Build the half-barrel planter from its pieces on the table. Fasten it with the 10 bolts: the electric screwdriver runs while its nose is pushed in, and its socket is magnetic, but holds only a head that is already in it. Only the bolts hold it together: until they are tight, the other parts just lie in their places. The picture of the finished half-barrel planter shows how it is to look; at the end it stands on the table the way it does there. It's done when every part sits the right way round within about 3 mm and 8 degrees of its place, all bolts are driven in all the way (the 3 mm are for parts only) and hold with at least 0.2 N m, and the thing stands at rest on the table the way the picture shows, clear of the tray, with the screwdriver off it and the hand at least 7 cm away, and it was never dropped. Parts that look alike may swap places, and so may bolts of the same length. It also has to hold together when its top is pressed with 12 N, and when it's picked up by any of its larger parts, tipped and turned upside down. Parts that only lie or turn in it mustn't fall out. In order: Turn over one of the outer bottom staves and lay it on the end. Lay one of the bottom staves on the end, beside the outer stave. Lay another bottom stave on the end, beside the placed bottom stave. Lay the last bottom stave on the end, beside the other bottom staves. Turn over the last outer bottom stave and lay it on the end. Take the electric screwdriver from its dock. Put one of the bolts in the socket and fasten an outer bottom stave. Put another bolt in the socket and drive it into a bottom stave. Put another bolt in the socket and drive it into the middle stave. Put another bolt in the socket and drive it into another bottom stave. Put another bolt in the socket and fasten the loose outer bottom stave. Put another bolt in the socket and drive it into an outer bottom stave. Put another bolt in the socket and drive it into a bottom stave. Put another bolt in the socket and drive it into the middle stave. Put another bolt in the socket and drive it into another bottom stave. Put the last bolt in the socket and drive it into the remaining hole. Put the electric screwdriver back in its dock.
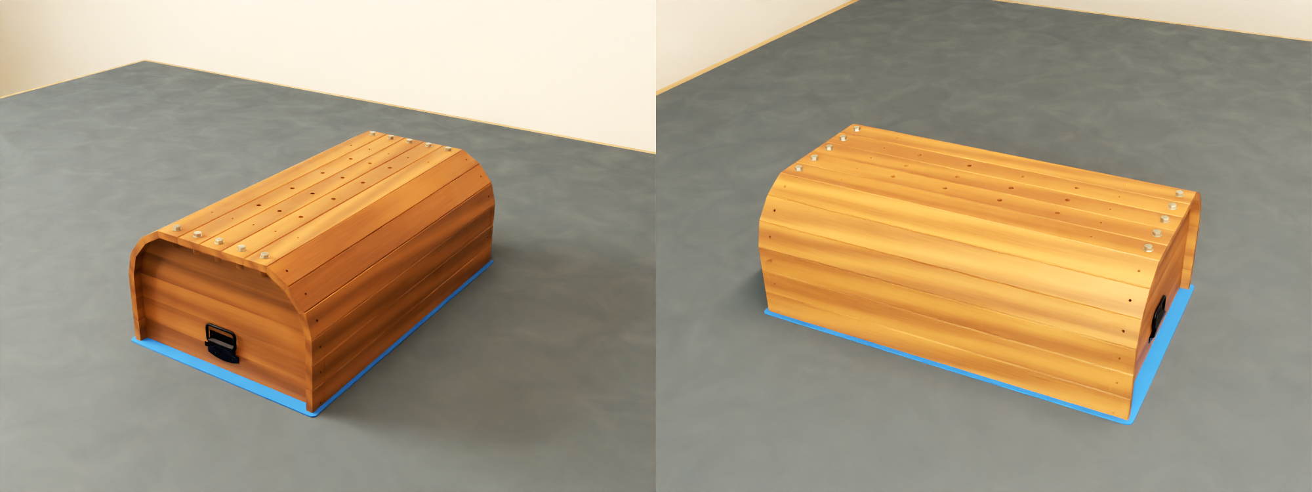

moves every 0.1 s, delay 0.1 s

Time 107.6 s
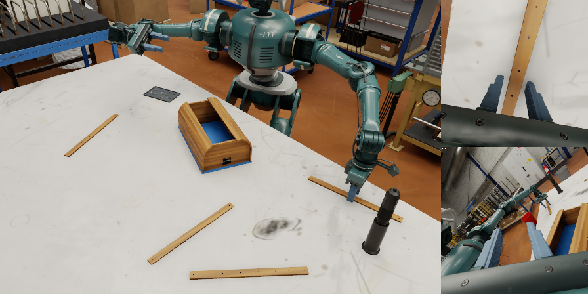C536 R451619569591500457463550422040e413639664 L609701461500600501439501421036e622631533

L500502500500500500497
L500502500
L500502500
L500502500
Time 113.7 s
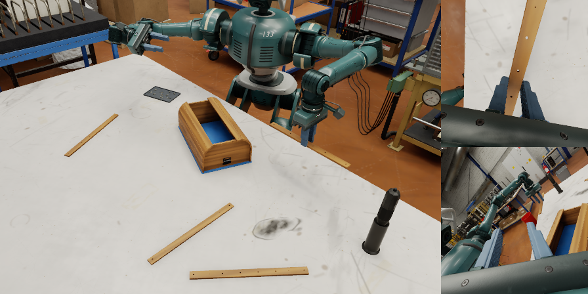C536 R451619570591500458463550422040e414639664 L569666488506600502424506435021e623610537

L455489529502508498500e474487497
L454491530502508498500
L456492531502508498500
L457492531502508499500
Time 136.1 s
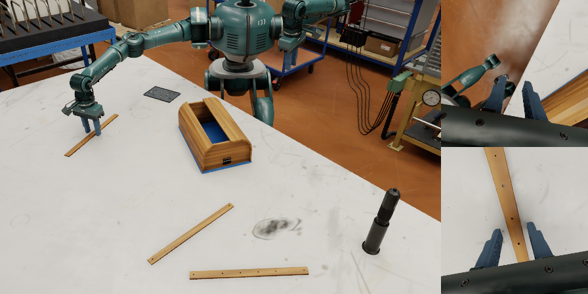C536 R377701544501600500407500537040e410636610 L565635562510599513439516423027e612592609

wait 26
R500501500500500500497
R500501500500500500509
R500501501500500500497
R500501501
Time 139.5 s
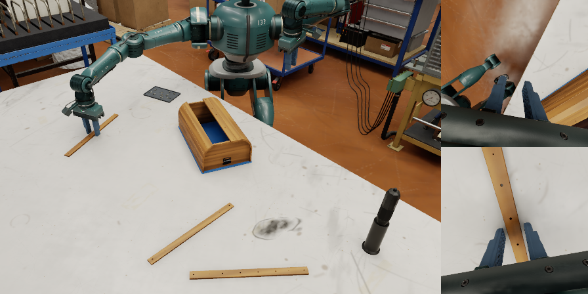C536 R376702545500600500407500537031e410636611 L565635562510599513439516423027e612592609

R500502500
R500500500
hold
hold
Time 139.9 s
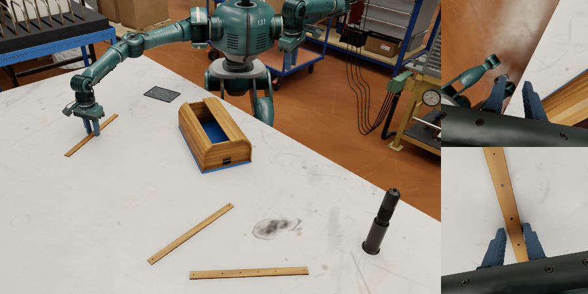C536 R377702544500600500407500537028e410636610 L566635562510599513439516423027e612592609

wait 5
R500499500
hold
R500499500
R500499500500500500497
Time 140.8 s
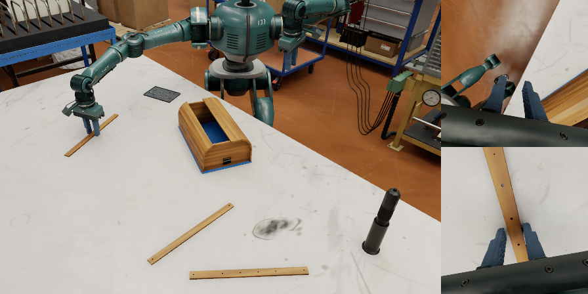C536 R377702544500600500407500537028e410636610 L565635562510599513439516423027e612592609

R500500500500500500496
hold
R500500500500500500497
hold
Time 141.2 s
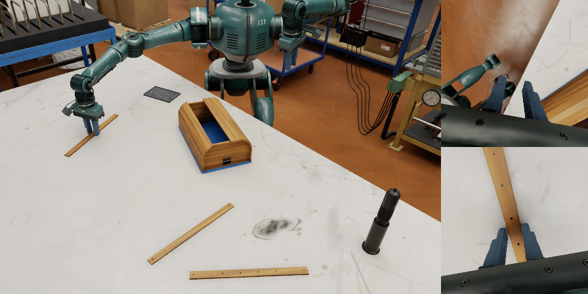C536 R377702544500600500407500537024e410636611 L565635562510599513439516423027e612592609

R500500500500500500497
hold
hold
R500500500500500500496
R500500500500500500509
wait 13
R500499500
R500498500
R500495500
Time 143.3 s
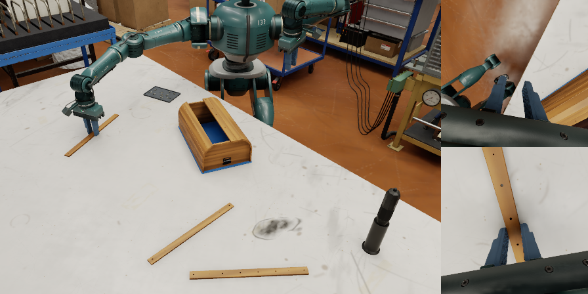C536 R377702544500600500407500537021e410636611 L565635562510599513439516423027e612592609

R502490500
R505482499
R510473498500499500500
R517466498500498500500
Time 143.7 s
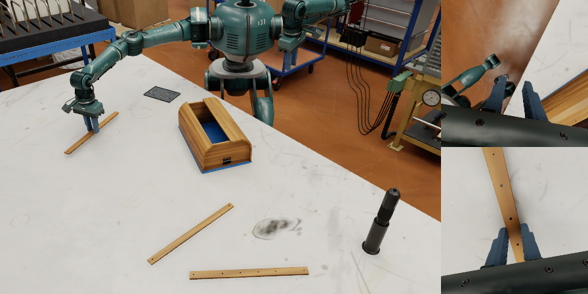C536 R377698544500600500407500537021e409634612 L565635562510599513439516423027e612592609

R526462498500496499500
R534462498501494498500
R541464496501492498500
R546467495501491498500
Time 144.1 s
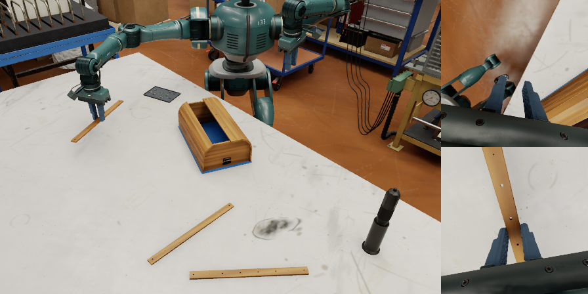C536 R386685543501600500406501533021e407628616 L565635562510599513439516423027e612592609

R550471495501489497500
R553476495501488497500
R555481494501488497500
R556483494500488497500e509490490
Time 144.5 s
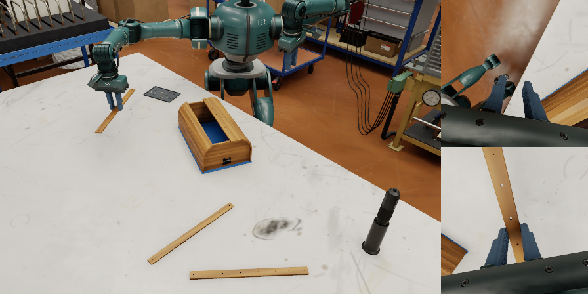C536 R405671542504600502402503519021e408624615 L565635562510599513439516423027e612592609

R556485494500488497500
R555486494500488497500
R556489493500488497500
R556491494500489497500
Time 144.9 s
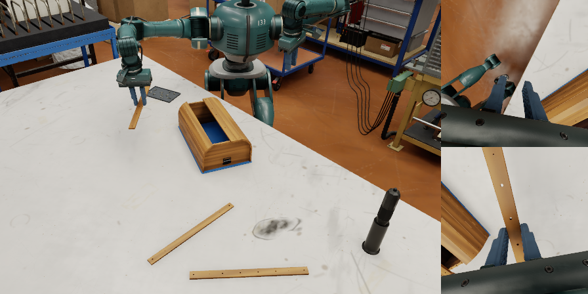C536 R429664539507600503400507502021e412620610 L566635562510599513439516423027e612592609

R556492494500489497500
R556494495500488497500
R556496495500488497500e522493482
R556498495500489497500
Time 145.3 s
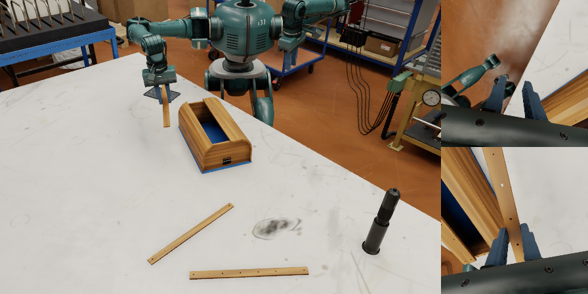C536 R452660537510599504402511485021e420618602 L565635562510599513439516423027e612592609

R556500495499490497500
R556504495499491497500
R552508495499494498500
R546514495500496498500
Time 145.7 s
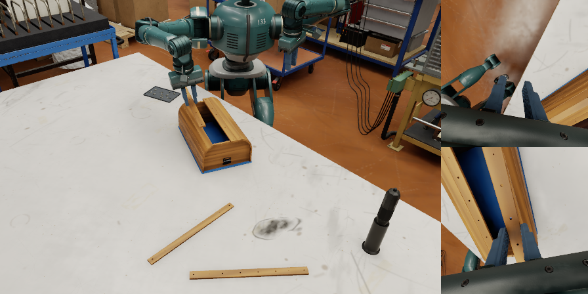C536 R479660534514599506406515468021e431617594 L565635562510599513439516423027e612592609

R534519496
R522521497
R512519498
R505516499
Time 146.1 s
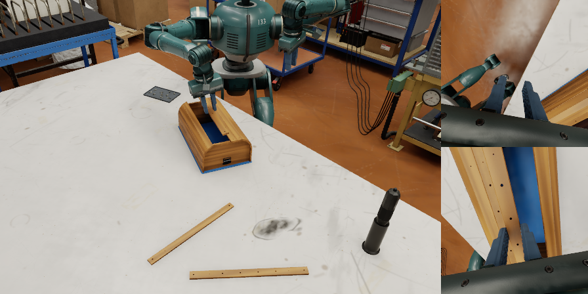C536 R494667533515599507408516465021e440619589 L566635562510599513439516423027e612592609

R502511500
R501507501
hold
hold
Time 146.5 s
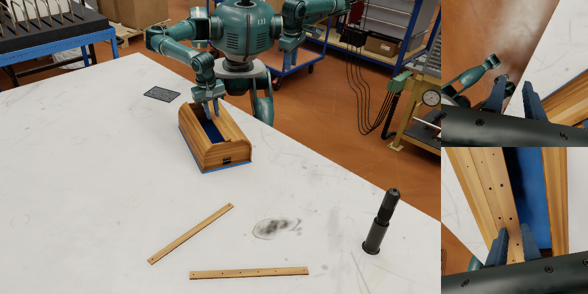C536 R495672532515599506408516465021e440622588 L565635562510599513439516423027e612592609

hold
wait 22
R499501500
R499502499
R499503499
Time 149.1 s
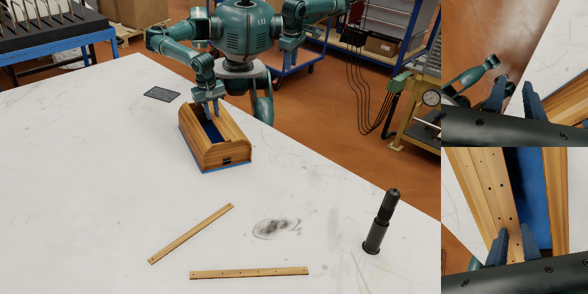C536 R495673533515599506408516465021e440622588 L565635562510599513439516423027e612592609

R498503499
R498503500
R499502500
R500502500
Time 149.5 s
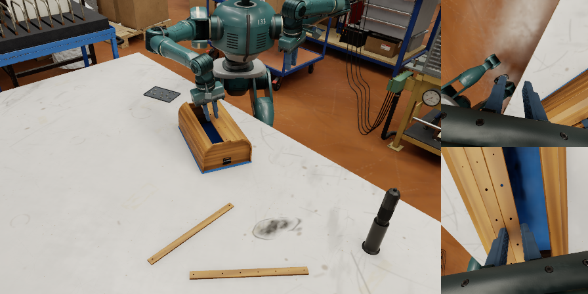C536 R494674532515599506408516465021e440622588 L565635562510599513439516423027e612592609

hold
hold
R500500500500500500515
R500500500500500500506
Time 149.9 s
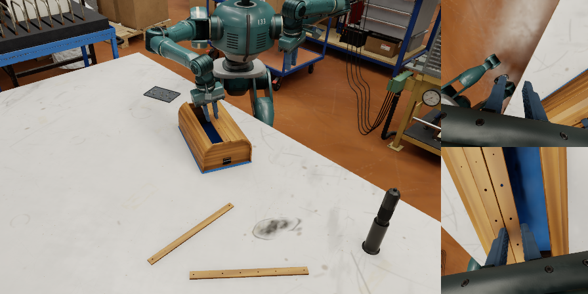C536 R494675532515599506408516465021e440623588 L565635562510599513439516423027e612592609

hold
hold
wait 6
R501500501
R503500502
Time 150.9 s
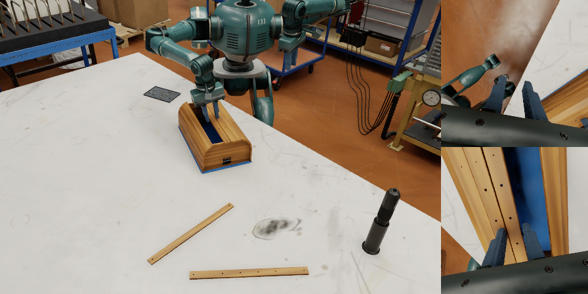C536 R494675532515599506408516465027e440623588 L565635562510599513439516423027e612592609

R503500502
R503500501
hold
R502500500
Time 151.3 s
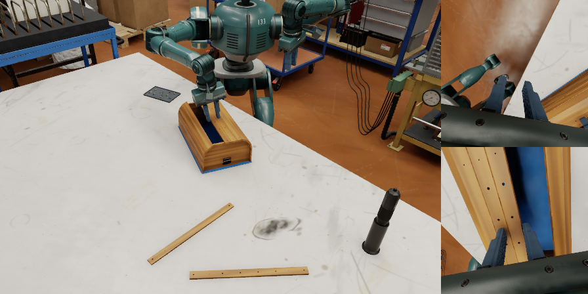C536 R496675533515599506408516465027e440623588 L565635562510599513439516423027e612592609

hold
R500498500
R499496499
R498494499
R499494499
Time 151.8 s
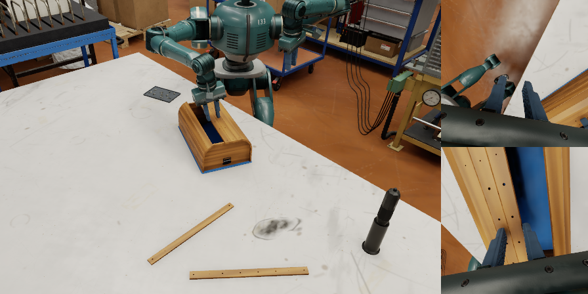C536 R495674533515599506408516465027e440622588 L565635562510599513439516423027e612592609

hold
R500499500
hold
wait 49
R500497500 L501500501500503500500
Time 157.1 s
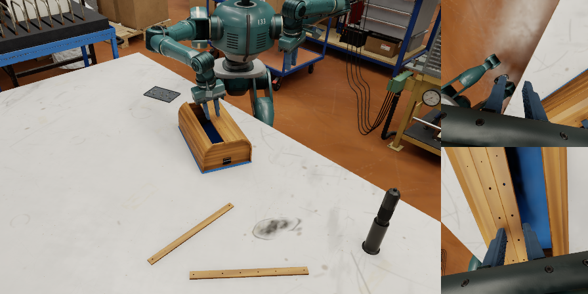C536 R495672533515599506408516465027e440622588 L565635562510599513439516423027e612592609

R500493500 L503500501500507501513
R501486502 L507500503501515502500
R501479505e499487503 L510500505502523504500
R500470510 L514500508502533505500e517504507
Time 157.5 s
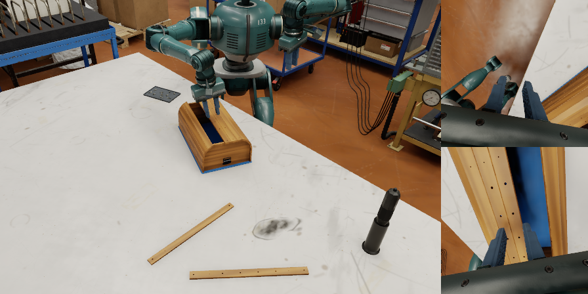C536 R495670533515599506408516465027e440621588 L566635562510599512433516427027e614593609

R498464515 L517500510502541506500e519501512
R497462520 L519500511502546506500
R497463523 L520499511502549506500e522503512
R497465527 L520499511502550506500e521501513
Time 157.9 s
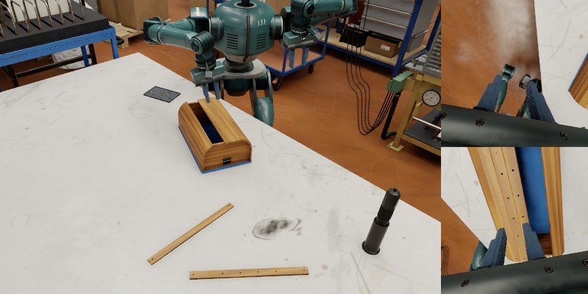C536 R495655539515599506408516465027e437614591 L573635566508599510403511478040e622594613

R496466530 L519499511502550505500
R497469529 L519500510502550505500e519505513
R498475524 L520500509502550505500e518504515
R499481517 L521499510502550505500
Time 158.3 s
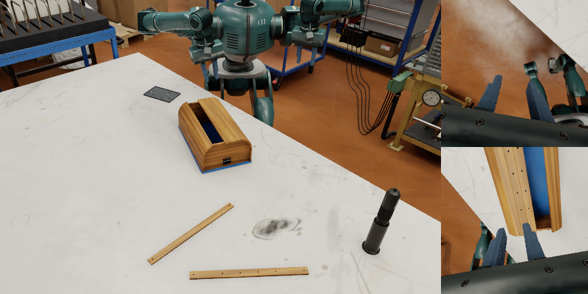C536 R493641550515599506408516465027e432608597 L582635571507599507412503548040e631596619

R499486511 L521499511501550504500e519507515
R500492505 L521500511501549504500e518504517
L520499511501550504500
L520499511501550503500e517510514
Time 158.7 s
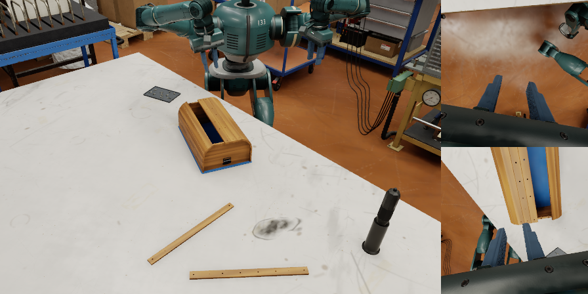C536 R493635556515599506408516465027e430605599 L591635575505600505466497594040e639598625

L521501511500550503500e516506518
L521500511500550503500
L520500511500550503500
L520501511500549502500e514513515
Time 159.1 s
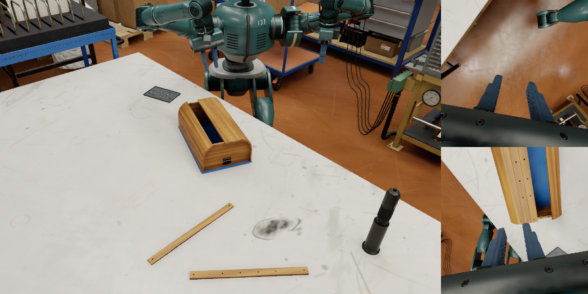C536 R493635556515599506408516465027e431605599 L600635580503600502537497593040e646602632

L520500511499549502500
L517499510499544501500
L515500508500537501500
L511501506500528500500
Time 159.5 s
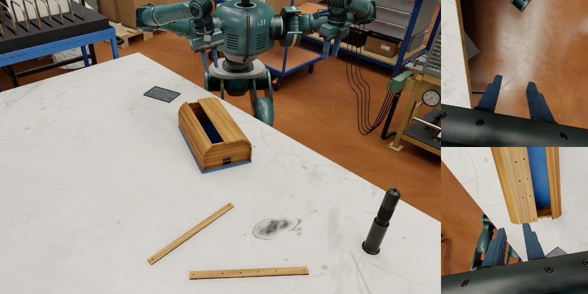C536 R493635556515599506408516465027e431606599 L608635584501600500587500549040e651608638

L507501503500518500500
L503500501500510500500
hold
hold
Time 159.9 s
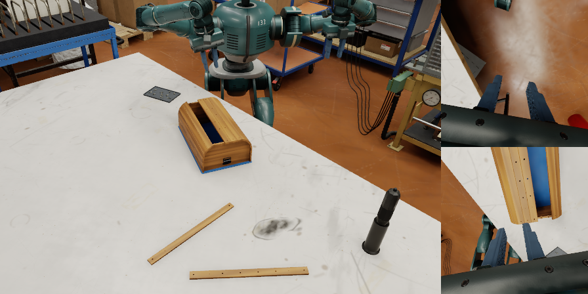C536 R493635556515599506408516465027e431606599 L611635586500600500598500521040e653610640

hold
L500500500
hold
B500501499
B500502497
B500504493
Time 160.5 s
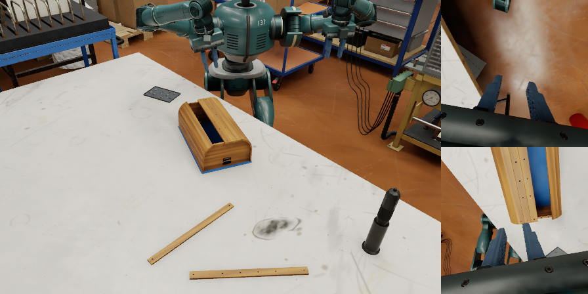C536 R493635556515599506408516465027e431606599 L611635586500600500598500520040e653610640

B501507490
B501510486
B501512483
B501513480
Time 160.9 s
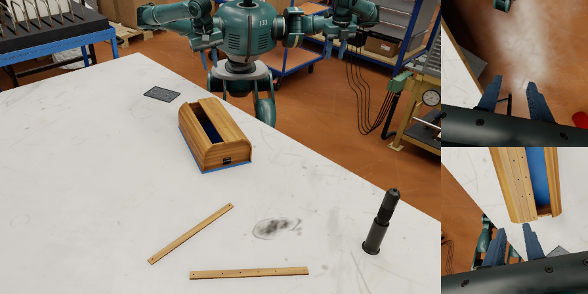C536 R492635557515599506407516468027e431606602 L611635583500600500599500517040e655610636

B502515477
L500500500 B502517474
B502520471
B502522469
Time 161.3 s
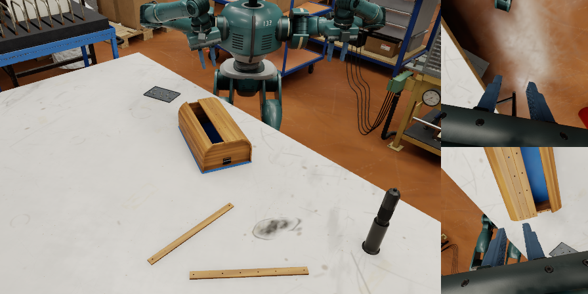C536 R491635559516599505405516475027e433606608 L611635577500600500600500510040e658610628

B502524466
B503525463
B503527460
B503529457
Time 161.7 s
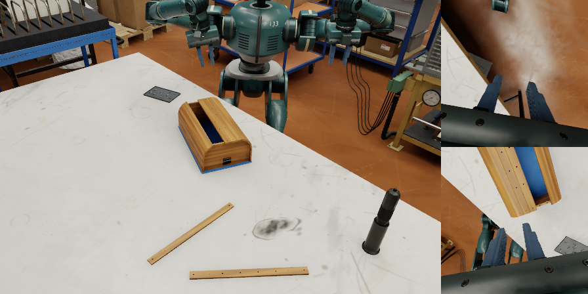C536 R489635563516599503403516484027e436606617 L611635569500600500600500500040e663610615

B503530455
B504532453
B505533451
B505535449
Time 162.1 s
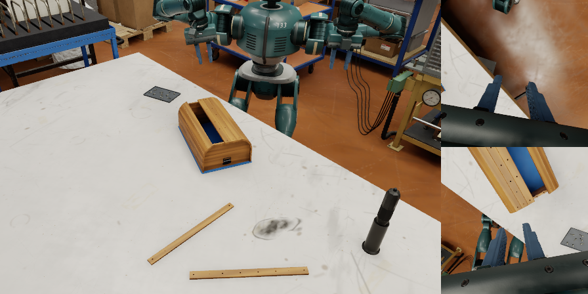C536 R487635569517599501401517498027e442606629 L609635558500600500599500486040e666610597

B504536447
B504537445
B505538444
B505539443
